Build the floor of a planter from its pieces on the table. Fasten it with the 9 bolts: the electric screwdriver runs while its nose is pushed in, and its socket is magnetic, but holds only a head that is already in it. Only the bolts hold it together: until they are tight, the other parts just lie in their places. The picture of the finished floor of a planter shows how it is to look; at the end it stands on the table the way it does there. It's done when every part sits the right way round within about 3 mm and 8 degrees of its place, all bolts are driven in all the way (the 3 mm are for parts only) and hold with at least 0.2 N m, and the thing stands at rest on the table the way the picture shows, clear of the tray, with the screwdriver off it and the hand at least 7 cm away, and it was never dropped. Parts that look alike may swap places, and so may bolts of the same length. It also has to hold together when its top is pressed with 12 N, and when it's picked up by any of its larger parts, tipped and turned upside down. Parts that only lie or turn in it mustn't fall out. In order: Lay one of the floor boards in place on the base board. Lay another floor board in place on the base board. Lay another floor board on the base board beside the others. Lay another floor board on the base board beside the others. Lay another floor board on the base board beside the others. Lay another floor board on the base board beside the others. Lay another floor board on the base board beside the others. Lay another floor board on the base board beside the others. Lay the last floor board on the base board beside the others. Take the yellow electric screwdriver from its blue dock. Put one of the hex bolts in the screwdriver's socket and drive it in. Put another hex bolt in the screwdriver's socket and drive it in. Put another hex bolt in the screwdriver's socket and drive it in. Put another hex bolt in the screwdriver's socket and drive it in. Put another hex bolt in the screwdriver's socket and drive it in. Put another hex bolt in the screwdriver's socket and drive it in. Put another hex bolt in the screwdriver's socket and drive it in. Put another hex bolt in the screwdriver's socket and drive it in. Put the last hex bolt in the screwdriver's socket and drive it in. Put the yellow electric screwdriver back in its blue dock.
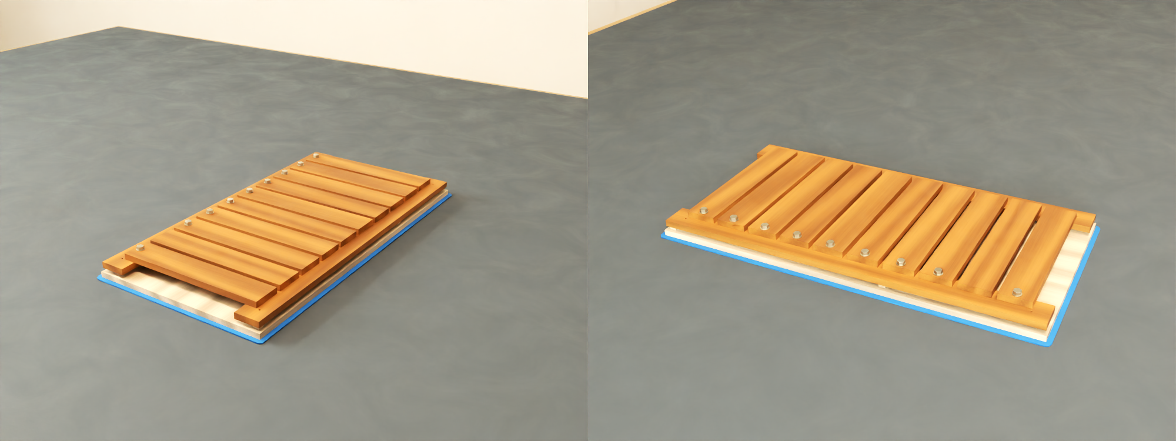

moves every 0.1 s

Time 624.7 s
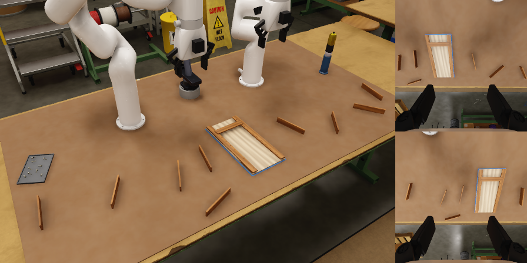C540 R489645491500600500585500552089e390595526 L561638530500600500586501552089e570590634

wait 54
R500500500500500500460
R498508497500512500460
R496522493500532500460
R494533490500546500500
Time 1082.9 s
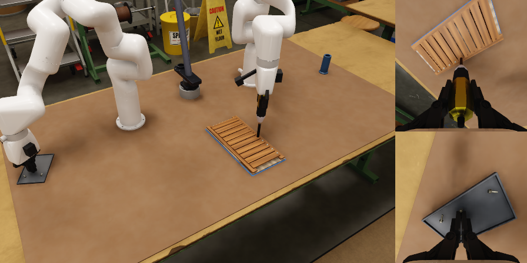C540 R342726458499600500548500588002e408597501 L554682501501600501497499600033e561590603

hold
hold
hold
hold
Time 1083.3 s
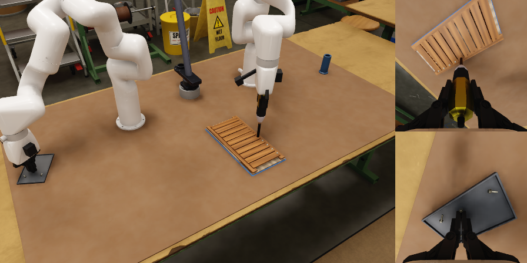C540 R342726458499600500548500588002e408597501 L554682501501600500497500600033e561590603

hold
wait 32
R501493500 L499502501
R501483500 L499498501
R499468500 L499495501
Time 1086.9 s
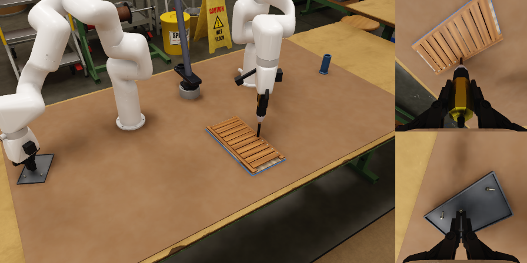C540 R342722458499600500548501587002e409595504 L554682501501600500497500600033e561590603

R501457500500498500500 L499490501
R508451495501490499500 L497476500
R521454489502478498500 L494463497
R534469483503464498500 L481466489
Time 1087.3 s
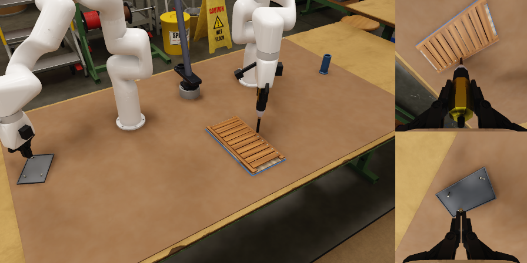C540 R346704456500600500534500594002e411590520 L553674501500600500497500600033e560589605

R542484480504454498500 L464475482
R548496477504448497500 L452482479
R546500476503448496500 L452484477
R547504478503448495500 L452488477
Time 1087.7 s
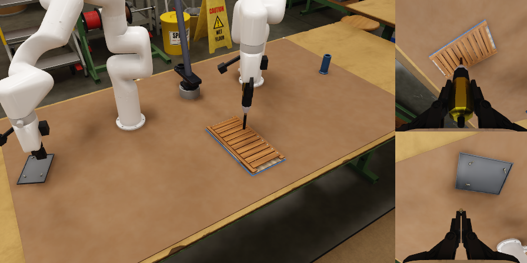C540 R364700447502600505465495593002e413589523 L536665493501600501498499600033e561592596

R549504477502449495500 L451491479
R549504478501449494500 L450491478
R549504478501448492500 L450490477500499500500
R549504481501449490500 L454491479500491500500
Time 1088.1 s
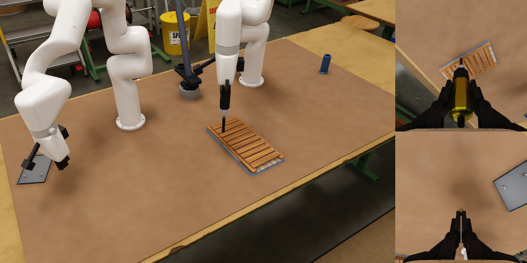C540 R382702439503600509414498552002e416590519 L518662485501600501497499600033e558599580

R550504482501450488500 L460490481499480500500
R551503484500451486500 L474491487499467500500
R554504488501451485500 L488495494499456500500
R554503493501452483500 L497497497499449501500
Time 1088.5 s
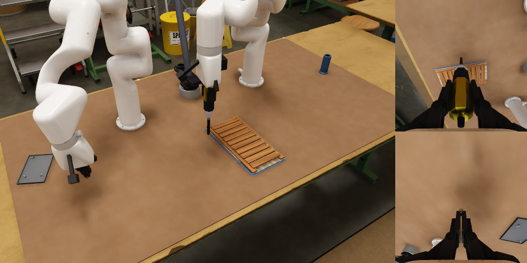C540 R407703432513598518405517473002e420591511 L504659478501600502454499589033e551606571

R554502498503454481500 L499497499499449501500
R554503503504456479500 L501498500500454500500
R555504505505457478500 L501499500500462500500
R555505510506458476500 L500499500500476500500
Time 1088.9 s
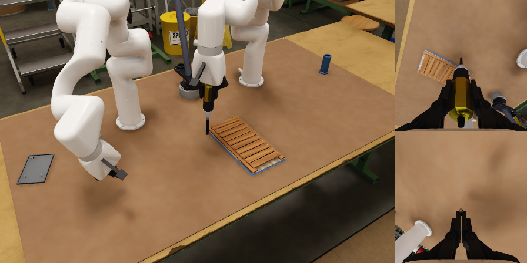C540 R430705432523591535450542424002e424595503 L503659478499600501409498541033e550605573

R554505514508460476500
R553506517509463476500
R552505519511465476500
R550504522511468474500
